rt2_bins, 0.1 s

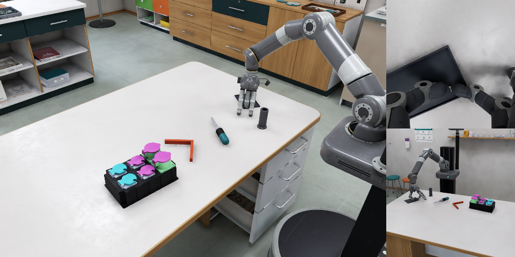R 678 -143 8, -3 7 -100, -47 88 8, 10, tips 0 -18 158, 30 106 171, 0 15 160, -30 110 169. Base. Camera -129 1197 915, 55 -61 -57, -74 -67 1

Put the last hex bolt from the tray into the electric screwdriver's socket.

0 128 128 132 128 128 128 241 128 129 127 128 143 117 128 128 128 128 140 118 128 128 128
